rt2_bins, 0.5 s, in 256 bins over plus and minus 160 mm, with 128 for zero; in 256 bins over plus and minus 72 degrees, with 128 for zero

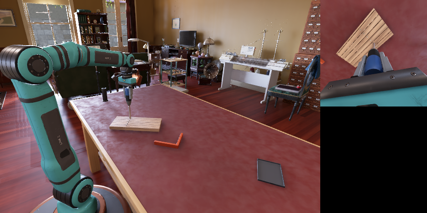R 550 -21 187, 1 0 -100, 24 97 0, 35. Base. Camera -397 -642 578, 85 36 -38, 39 -92 0

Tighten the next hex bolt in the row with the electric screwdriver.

0 128 128 126 128 128 128 196 128 128 128
